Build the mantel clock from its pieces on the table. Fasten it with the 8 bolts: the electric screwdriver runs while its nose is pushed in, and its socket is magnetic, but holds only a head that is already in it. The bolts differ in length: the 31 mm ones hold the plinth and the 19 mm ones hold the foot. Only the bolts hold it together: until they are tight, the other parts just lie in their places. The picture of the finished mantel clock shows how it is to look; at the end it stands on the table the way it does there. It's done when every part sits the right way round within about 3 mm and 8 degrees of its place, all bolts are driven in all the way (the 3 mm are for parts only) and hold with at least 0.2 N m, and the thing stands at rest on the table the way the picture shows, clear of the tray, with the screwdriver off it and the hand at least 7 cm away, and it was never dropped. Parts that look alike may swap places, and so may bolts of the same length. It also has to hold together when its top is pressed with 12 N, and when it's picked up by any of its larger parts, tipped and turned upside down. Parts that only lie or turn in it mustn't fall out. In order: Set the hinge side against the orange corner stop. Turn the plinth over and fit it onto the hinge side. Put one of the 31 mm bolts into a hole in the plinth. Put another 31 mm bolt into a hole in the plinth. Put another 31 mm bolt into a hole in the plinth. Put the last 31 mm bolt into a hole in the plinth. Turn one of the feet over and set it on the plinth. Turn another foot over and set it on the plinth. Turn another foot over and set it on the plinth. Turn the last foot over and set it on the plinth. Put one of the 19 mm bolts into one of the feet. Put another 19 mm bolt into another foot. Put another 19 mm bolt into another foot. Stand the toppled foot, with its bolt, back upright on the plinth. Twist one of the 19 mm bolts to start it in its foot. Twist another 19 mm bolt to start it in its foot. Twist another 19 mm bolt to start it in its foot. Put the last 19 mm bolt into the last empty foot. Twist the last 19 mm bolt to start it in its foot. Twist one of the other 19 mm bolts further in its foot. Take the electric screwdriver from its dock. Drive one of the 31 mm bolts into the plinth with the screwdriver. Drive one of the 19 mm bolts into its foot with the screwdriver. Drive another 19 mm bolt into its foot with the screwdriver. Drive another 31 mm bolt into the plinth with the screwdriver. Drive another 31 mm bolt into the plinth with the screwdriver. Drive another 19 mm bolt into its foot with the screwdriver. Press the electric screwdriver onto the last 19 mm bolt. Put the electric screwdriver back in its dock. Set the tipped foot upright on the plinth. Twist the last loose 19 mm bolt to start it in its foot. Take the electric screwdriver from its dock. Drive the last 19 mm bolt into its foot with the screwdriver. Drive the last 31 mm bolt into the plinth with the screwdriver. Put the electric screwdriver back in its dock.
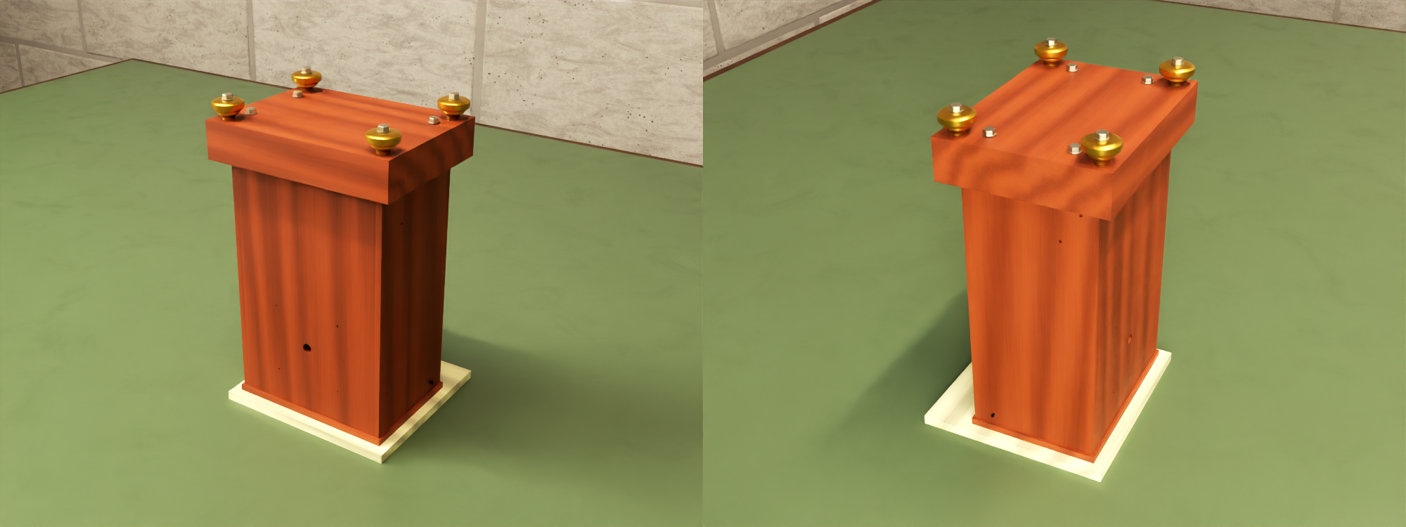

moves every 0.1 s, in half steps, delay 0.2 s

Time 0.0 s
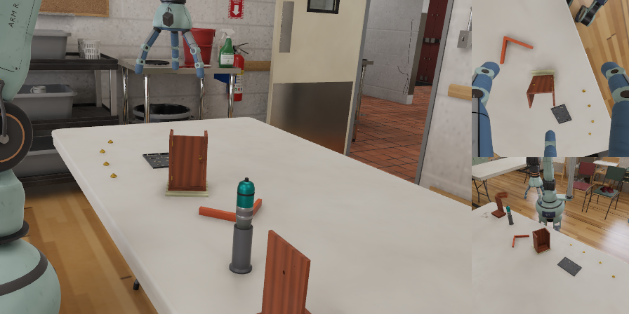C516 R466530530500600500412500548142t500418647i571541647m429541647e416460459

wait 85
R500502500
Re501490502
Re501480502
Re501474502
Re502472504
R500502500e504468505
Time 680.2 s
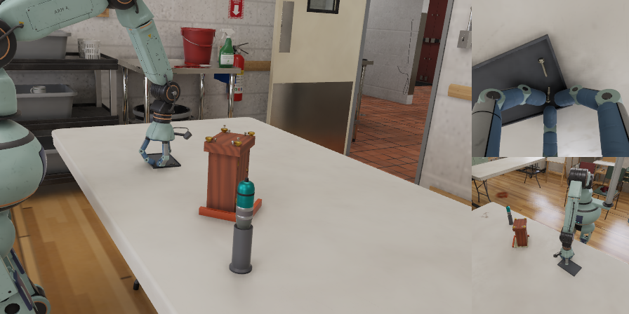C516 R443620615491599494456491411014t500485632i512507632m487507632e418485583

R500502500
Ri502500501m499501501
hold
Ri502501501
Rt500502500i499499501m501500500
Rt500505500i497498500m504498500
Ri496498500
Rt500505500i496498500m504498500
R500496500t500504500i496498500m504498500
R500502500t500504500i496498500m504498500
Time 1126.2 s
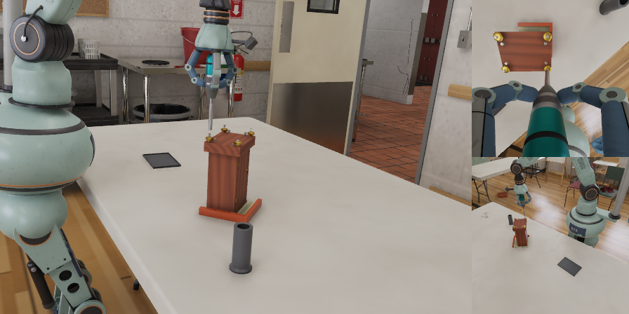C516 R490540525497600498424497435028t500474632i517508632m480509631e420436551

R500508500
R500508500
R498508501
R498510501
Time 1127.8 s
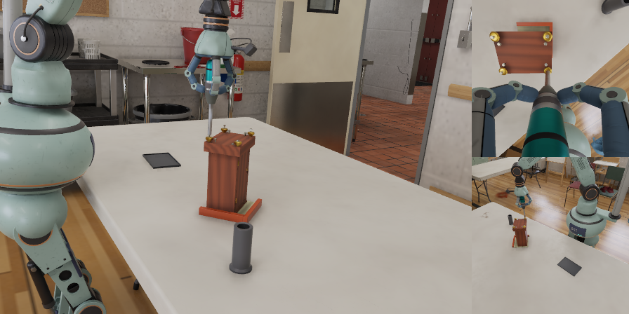C516 R490543525497600498424497435028t500474632i517508631m480509631e421437551

Rt500512494
Rm514487490
R502506499
Ri492496495
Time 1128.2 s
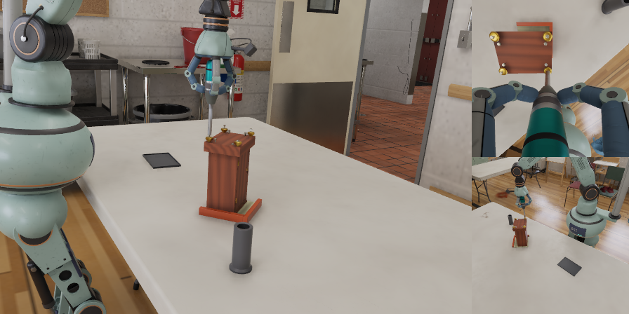C516 R490543525497600498424497435028t500475632i517508631m480509631e421437551

R500506500
hold
R500506500
hold
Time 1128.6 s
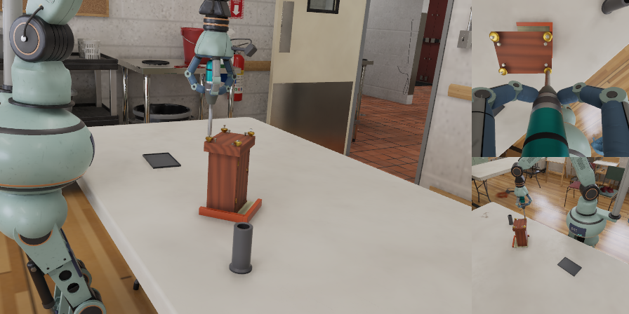C516 R490543525497600498424497435028t500475632i517508631m480509631e421437550

hold
R500508500
hold
Rt500511494
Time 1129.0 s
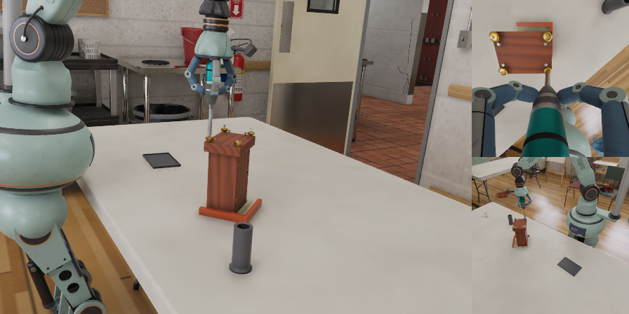C516 R490544525497600498424497435028t500475632i517508631m480509630e421437550

hold
hold
Rt500512494
hold
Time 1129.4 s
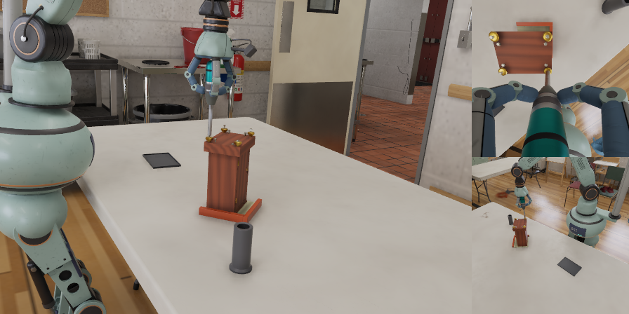C516 R490544525497600498424497435028t500474632i517508631m480509630e421437550

hold
hold
R502508499
hold
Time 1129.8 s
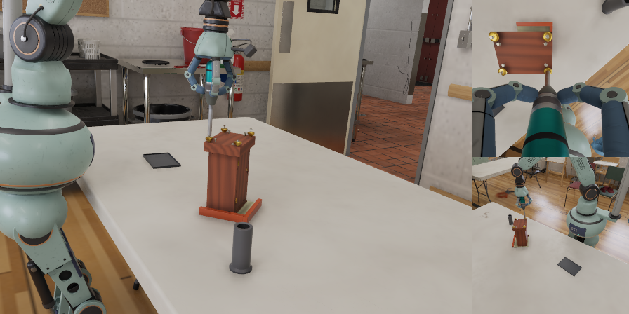C516 R490544525497600498424497435028t500475632i517508631m480509631e421437550

R500506500
hold
hold
hold
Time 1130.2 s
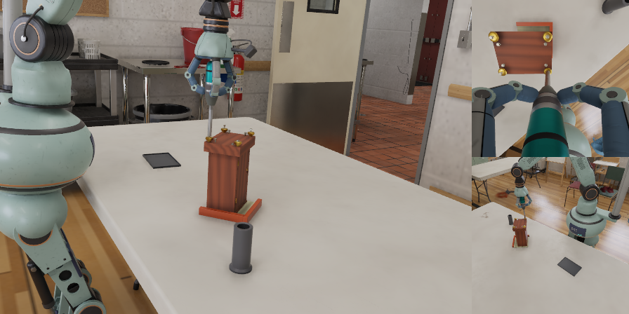C516 R490544525497600498424497435028t500475632i517508631m480509630e421437550

hold
R500508500
hold
R500506500
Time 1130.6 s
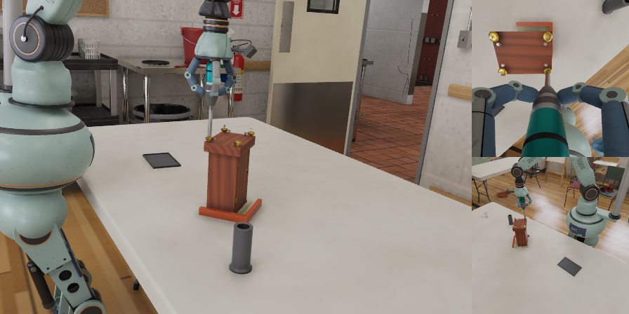C516 R490544525497600498424497435028t500475632i517508631m480509630e421437550

hold
hold
hold
hold
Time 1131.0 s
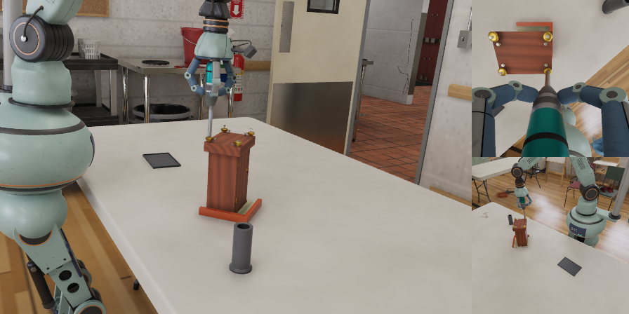C516 R490544525497600498424497435028t500475632i517508631m480509630e421437550

R500508500
hold
hold
hold
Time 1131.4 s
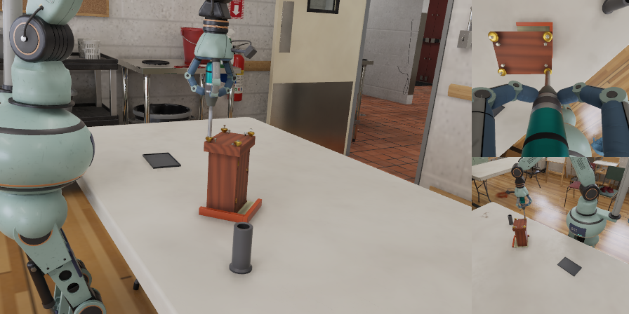C516 R490545525497600498424497435028t500475632i517508631m480509630e421437550

hold
hold
hold
hold
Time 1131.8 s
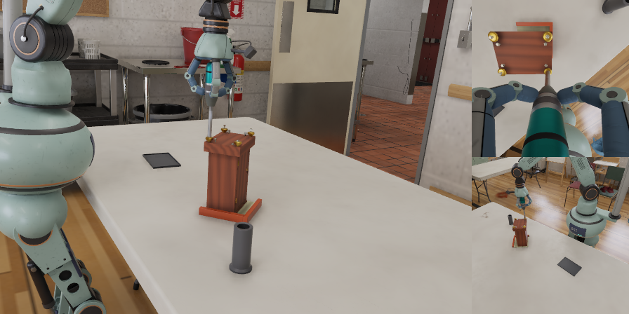C516 R490545525497600498424497435028t500475632i517508631m480509630e421437550

hold
Ri492497495
hold
hold
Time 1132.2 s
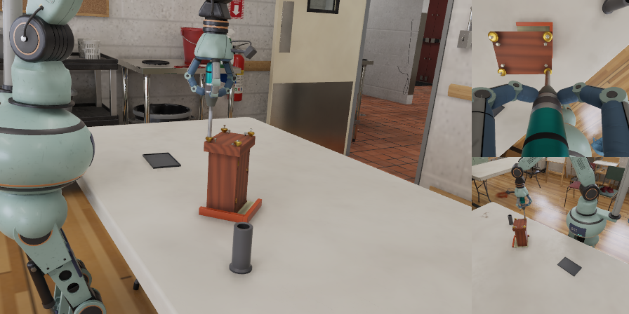C516 R490545525497600498424497435028t500475632i517508631m480509631e421437550

hold
R502506499
hold
R500506500
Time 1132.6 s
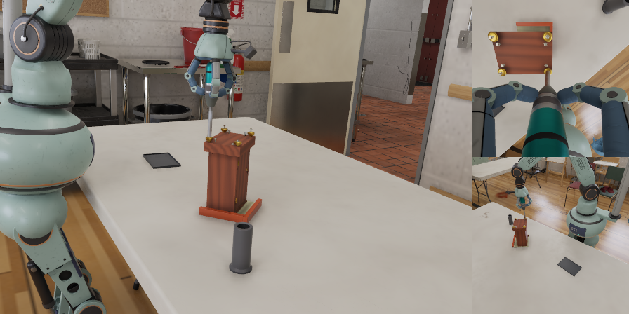C516 R490545525497600498424497435028t500475632i517508631m480509630e422437550

Ri489499495m511484489
Rm510484490
Rm512486490
R500506500
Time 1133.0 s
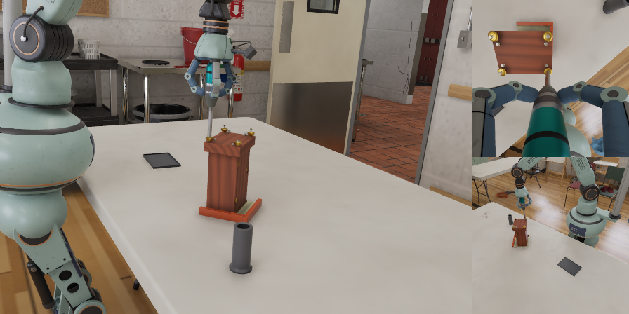C516 R490545525497600498425497434028t500474632i518508631m481510630e422437550

hold
hold
hold
hold
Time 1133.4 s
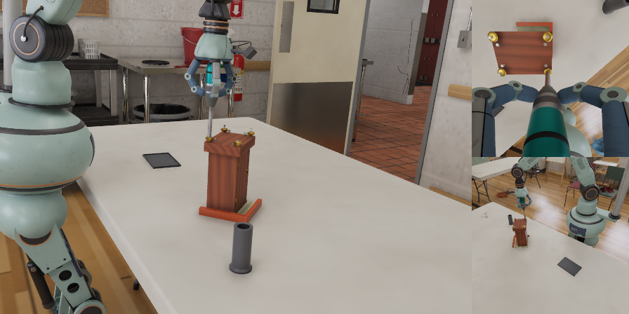C516 R490545525497600498424497435028t500474632i518508631m481509630e422437550

hold
R502502499501500502500
R506500498502500506500
R517502495505500517500
R527506493508500529500
R535508491509500535500
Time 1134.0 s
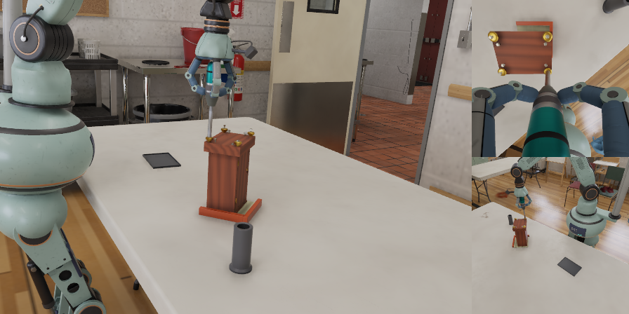C516 R491544524494600500425495434028t500474632i518508631m481509631e425440549

R535508491509500535500
R534508492509500535500
R529508492509500535500
R522500495507500525500t500511494i492497495
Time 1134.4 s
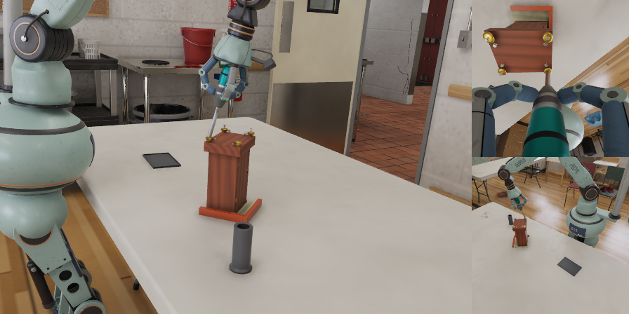C516 R497545523469595506428481433028t500474632i518508631m481509631e442454543

R510492498t500510494m512488490
R496482500499500498500i492497496
R488476503498500490500t500510495m512488491
R485476506495500483500t500511494
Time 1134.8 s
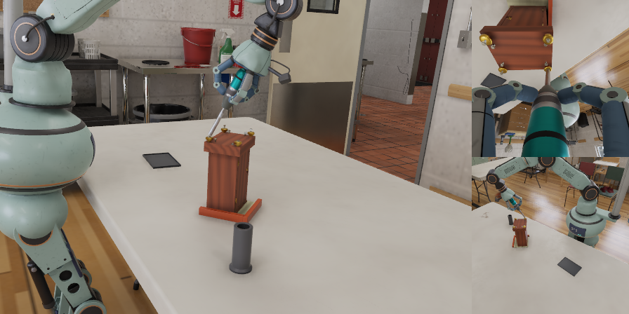C516 R501545522456589510431473433028t500474632i517508631m481509631e448462541

R484478509495500478500
R484482513493500473500m512489491
R486486517491500469500t500510495i493497496
R487488521491500469500
